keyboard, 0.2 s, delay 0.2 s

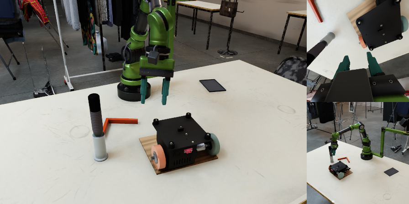R 7 332 614, -6 98 -21, 100 7 4, 51. Camera 557, 1 49 87, 100 -2 0

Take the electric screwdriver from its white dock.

> a13 r8 w7 q12 j1 z9
